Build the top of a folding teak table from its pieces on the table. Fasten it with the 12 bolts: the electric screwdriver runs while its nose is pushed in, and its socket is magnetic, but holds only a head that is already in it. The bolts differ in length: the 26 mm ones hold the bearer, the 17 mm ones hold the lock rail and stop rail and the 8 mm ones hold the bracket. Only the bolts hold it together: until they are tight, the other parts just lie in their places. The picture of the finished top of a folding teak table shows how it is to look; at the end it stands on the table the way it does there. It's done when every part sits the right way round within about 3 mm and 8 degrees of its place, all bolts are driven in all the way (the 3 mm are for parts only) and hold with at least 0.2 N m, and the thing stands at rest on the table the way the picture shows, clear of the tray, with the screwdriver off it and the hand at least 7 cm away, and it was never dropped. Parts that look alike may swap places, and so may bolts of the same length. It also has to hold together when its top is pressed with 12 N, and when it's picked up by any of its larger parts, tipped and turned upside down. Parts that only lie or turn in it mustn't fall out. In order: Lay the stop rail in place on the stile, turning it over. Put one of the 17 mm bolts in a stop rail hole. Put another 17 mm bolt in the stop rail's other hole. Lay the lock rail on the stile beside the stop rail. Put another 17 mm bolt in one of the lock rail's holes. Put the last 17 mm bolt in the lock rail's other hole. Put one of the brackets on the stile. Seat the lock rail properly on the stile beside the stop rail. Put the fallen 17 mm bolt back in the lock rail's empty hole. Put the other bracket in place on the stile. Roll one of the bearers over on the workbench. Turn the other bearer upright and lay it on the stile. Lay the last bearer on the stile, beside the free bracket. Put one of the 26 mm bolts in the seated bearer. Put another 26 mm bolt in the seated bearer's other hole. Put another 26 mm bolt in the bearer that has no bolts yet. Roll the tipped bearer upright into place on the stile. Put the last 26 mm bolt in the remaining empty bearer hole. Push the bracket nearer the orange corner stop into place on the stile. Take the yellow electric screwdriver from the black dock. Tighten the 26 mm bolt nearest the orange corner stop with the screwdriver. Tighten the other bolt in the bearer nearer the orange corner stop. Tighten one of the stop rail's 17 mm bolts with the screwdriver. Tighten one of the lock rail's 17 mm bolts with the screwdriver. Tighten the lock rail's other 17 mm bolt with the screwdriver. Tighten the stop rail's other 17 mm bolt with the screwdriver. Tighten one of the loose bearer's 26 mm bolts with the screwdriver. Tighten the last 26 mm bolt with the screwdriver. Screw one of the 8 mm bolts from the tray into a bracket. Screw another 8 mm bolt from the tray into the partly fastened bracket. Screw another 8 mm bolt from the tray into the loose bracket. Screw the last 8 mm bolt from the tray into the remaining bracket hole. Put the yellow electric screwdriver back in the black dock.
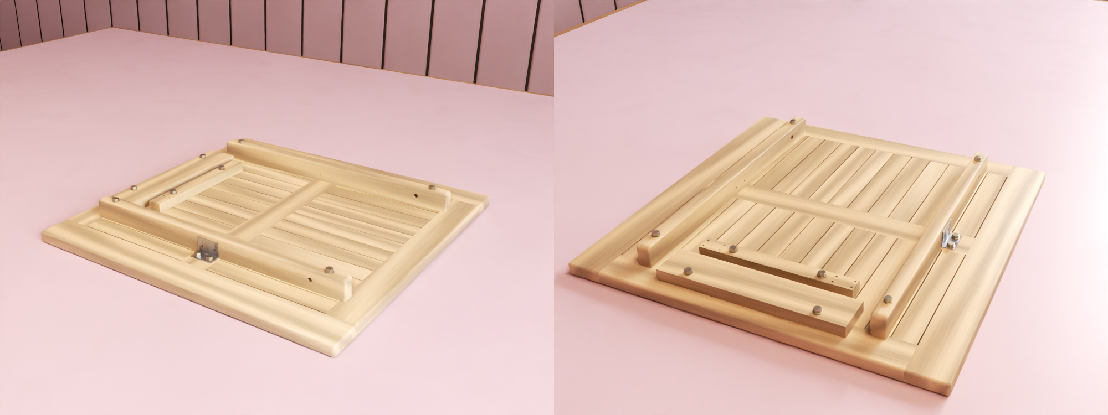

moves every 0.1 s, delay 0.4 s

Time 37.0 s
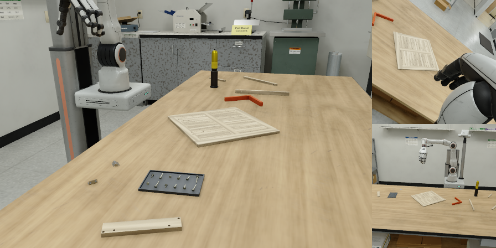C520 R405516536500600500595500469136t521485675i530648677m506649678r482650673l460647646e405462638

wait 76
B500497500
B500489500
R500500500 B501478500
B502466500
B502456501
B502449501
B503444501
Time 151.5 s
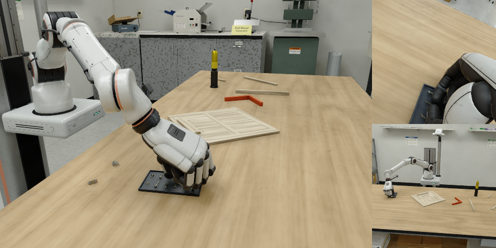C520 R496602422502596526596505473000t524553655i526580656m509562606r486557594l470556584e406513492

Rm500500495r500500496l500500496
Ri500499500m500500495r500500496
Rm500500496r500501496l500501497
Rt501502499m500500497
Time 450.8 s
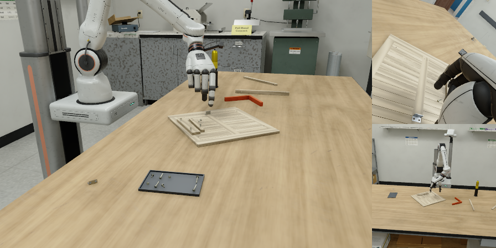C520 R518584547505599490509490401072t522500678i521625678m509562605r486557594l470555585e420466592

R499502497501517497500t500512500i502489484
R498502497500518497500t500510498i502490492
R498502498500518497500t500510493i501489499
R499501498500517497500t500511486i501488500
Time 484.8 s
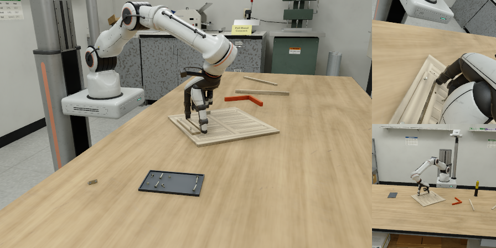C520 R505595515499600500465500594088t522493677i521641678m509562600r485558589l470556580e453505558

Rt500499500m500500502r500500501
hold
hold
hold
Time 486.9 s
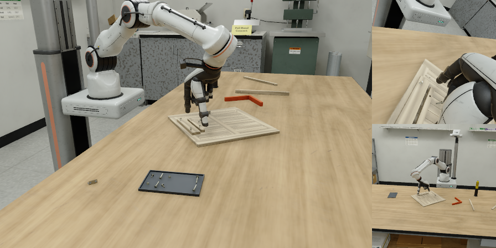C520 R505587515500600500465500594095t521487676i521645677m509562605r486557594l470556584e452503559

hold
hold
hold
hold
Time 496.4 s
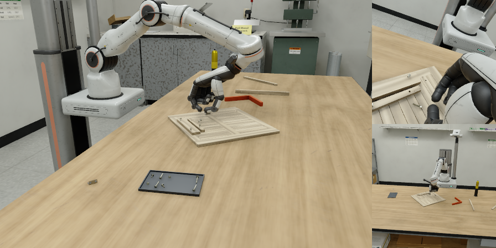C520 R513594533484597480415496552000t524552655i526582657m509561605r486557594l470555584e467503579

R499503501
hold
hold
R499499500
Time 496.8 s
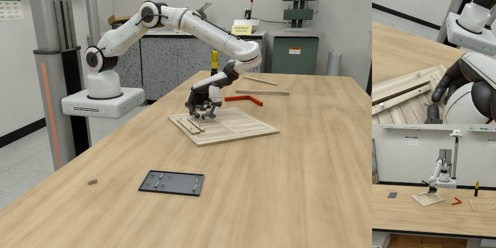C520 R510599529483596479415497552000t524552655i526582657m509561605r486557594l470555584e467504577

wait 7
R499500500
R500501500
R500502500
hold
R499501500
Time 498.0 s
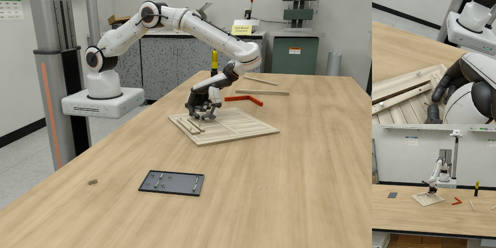C520 R510599529484596479415497552000t524552655i526582657m509561605r486557594l470555584e467504577

hold
R499501500
hold
Rt500502500i500497500
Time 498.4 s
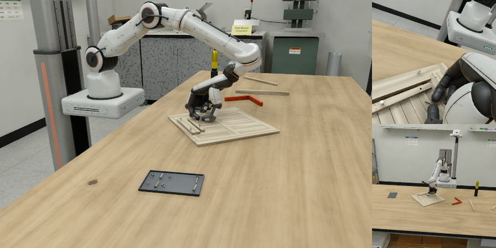C520 R511600529484596479415497552000t524552655i526582657m509561605r486557594l470555584e467505577

Rt500504500i501495500
Rt500504500
Rt500504500i501495500
R499501501t500499500i500499500
Rt500500499i500498499m500500497r500500497l500501498
Rt500501499i500498499m500500496r500500496l500501497
R499500500m500499495r500500496l501501496
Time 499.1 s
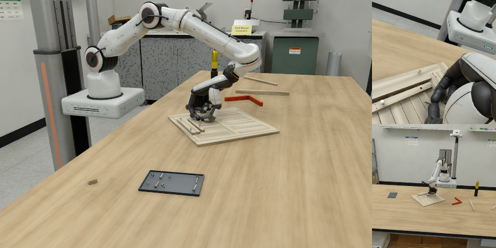C520 R511600529484596479415497552000t525556654i526578657m509561605r486557594l470555584e467505577

Rm500500496r500500496l500501497
Rm500500496r500501497l500501497
Rm500501497r500501497
Rr500501498
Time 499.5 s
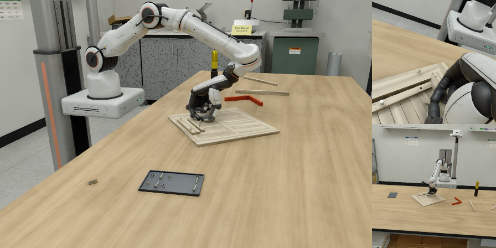C520 R511601529484596479415497552000t525556654i527576656m509562604r486557593l470556583e467505577

hold
Rm500500499
hold
R499499500
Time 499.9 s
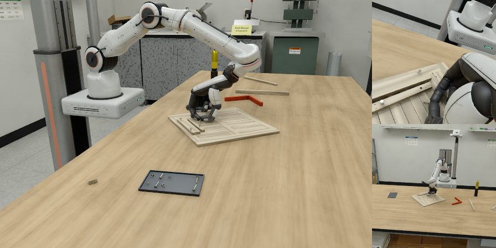C520 R511601529484596479415497552000t525557653i527575656m509562598r486558587l470557579e467505577

R499497500
R499493500
R499488500t500501500i500499500
R499485501
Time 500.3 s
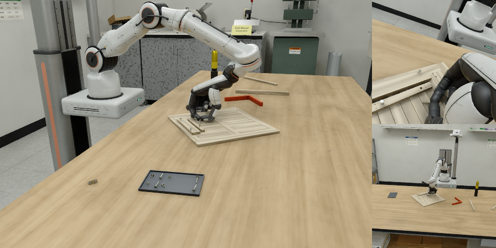C520 R511601529484596479415497552000t525557653i527574656m509562597r486558586l470557578e467505577

R500484501
R500488500
R499494500t500501500
hold
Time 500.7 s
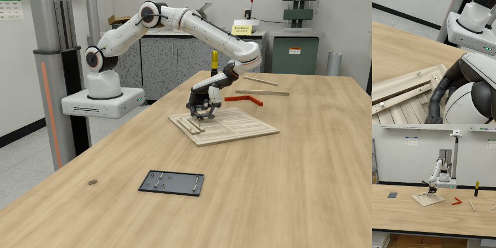C520 R510598529484596479415497552000t525557653i527574656m509562597r486558586l470557578e466504577

hold
Ri500499499
hold
hold
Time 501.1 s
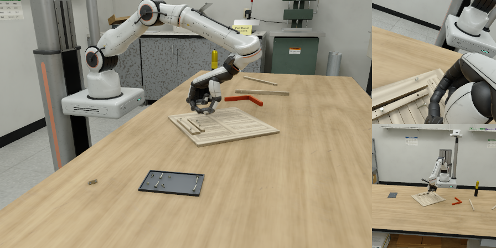C520 R510593529484596479415497552000t525558654i527574656m509562597r486558586l470557578e466502577

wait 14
R499501500
R499508500
R499512500
R499512501
R499508501
hold
hold
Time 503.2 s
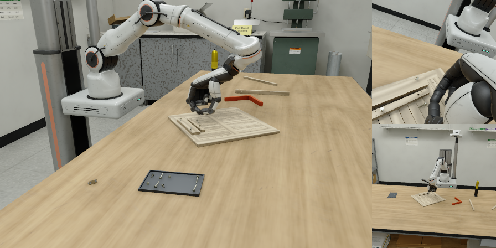C520 R510595529484596479415497552000t525558654i527574656m509562597r486558586l470557578e466503577

R500499500
hold
hold
hold
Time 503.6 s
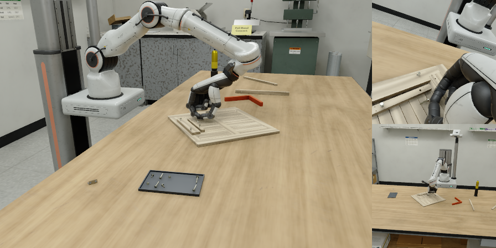C520 R510599529483596479415497552000t525558654i527574656m509562597r486558586l470557578e467504577

hold
Rm500500501
Rt500498500i500502500m500500503r500500503l500499502
Rt500495501i499506501m500500507r500499506l500498505
Rt500494501i499507501m500500508r500499507l500499506
hold
Rl500500502
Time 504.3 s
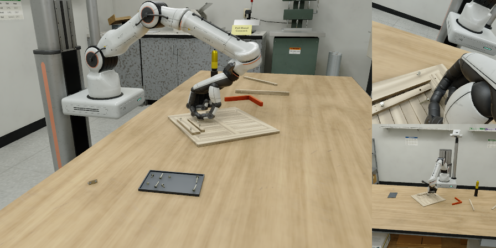C520 R511599529483596479415497552000t525558654i527574656m509562597r486558586l470557578e467504577

hold
hold
hold
hold
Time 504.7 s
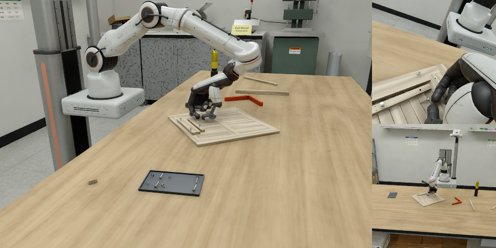C520 R511599529484596479415497552000t525552655i526581657m509562606r486557594l470556585e467504577

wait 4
R500498502
R503493507
R505487512
R507485514
R507486514
R507486514
R506487513
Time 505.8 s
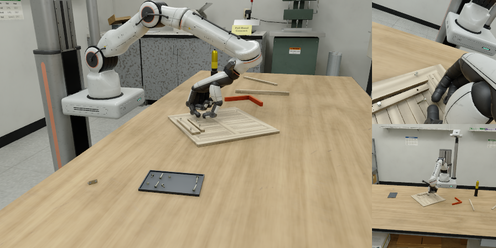C520 R511598530484596479415497552000t525552655i526581657m509562606r486557594l470555585e467504577

R503492508
hold
hold
hold
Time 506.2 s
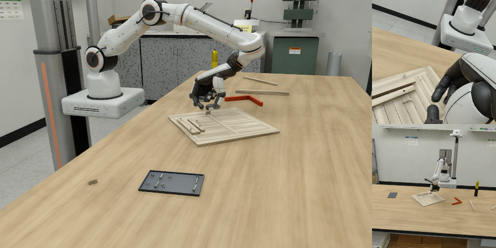C520 R515592536484596479415497552000t525552655i526581657m509562606r486557594l470555585e467502581

hold
hold
hold
hold
hold
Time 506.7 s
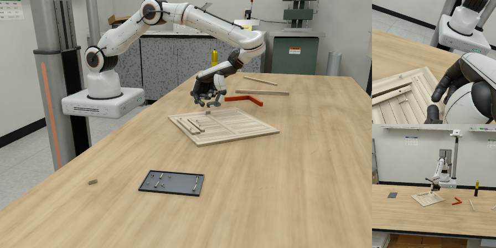C520 R516590538484596479415497552000t525552655i526581657m509562606r486557594l470555585e467502582

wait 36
Rt500504494i499498507
Rt501508484i498497517
Rt503510473i499490518
Rt504507469i500488511l499500500
Rt504503476
Rt502500489i501494499
Rt501500494i500496499
Ri500499500
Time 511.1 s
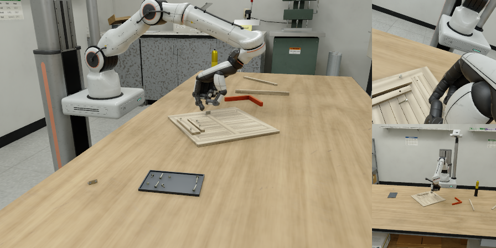C520 R516590538484596479415497552000t525558644i524581671m509562606r486557594l470555585e467502582

Ri500498500
Rt500500499i500499500
R495498493503501498500i500501500
R488497481508504494500i500501500
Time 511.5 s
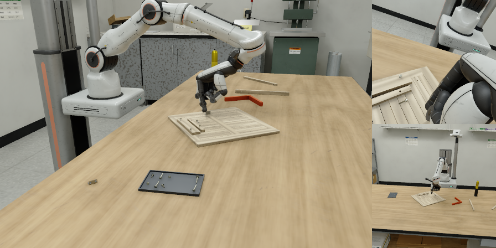C520 R516590538484596479415497552000t530563616i525568677m509562606r486557594l469556585e467502582

R481496472511506490500
R479496470512507489500
R483498476510505491500
R489503485506503495500
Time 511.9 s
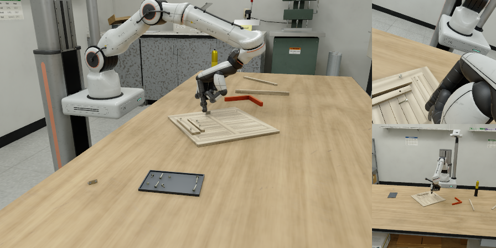C520 R516590538484597479415497552000t530563614i524567677m509562606r486557594l469556585e467501581

R495505494503502498500
R498502498
hold
hold
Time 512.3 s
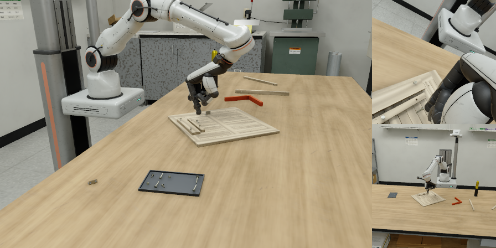C520 R509589528496600496419499559000t530562614i525565676m509562606r486557594l469556585e459498571

hold
hold
hold
hold
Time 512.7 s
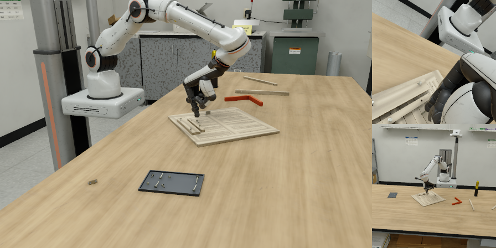C520 R507590525499600501421499561000t530562614i525565676m509562606r486557594l469556585e458499569

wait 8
R499501501
R499503501
R499505501
R499506501
R499505500500500499500
hold
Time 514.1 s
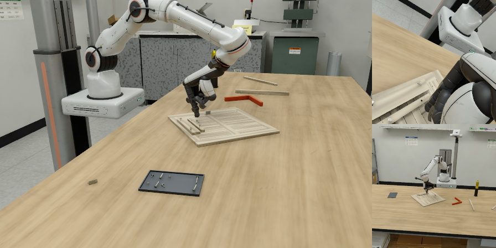C520 R507590525499600500421499561000t530562614i525565676m509562606r486557594l469556585e458499570

hold
hold
hold
hold
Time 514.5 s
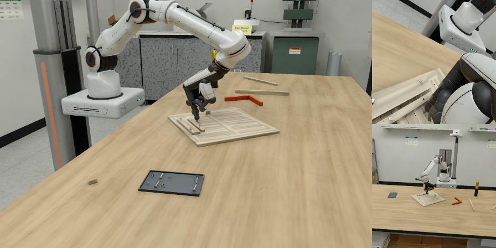C520 R507593525499600500421499561000t530562614i525565676m509562606r486557594l469556585e458500569

hold
R500500501
R500501502
R500501502
R500501501
R501500501
R501500501
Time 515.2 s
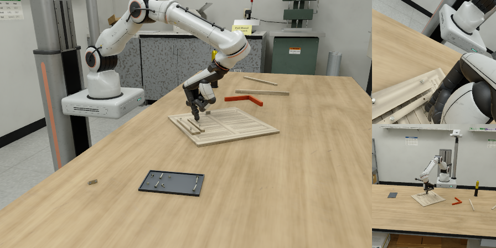C520 R507593525500600500421500561000t530562614i525565676m509562606r486557594l469556585e458500569

R502500501
R502500501
R503499502
R503499502i499502501
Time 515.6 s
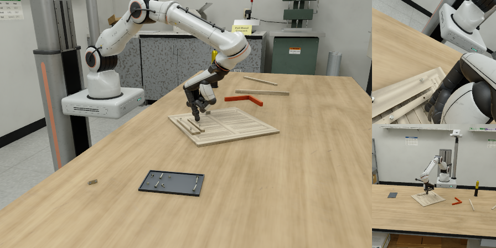C520 R507594526500600500421500561000t530562614i525565676m509562606r486557594l469556585e458500569

R503499501i499502501
R502500501i500502501
R502500501i500502501
R503499501
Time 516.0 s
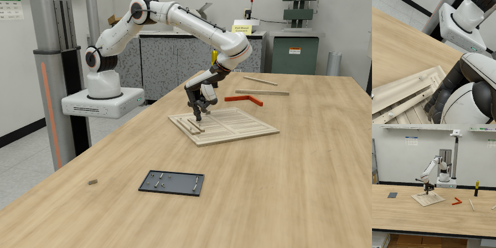C520 R509594526500600500421500561000t530562614i525564675m509562606r486557594l469556585e459501569

R503498500
R502499500
hold
hold
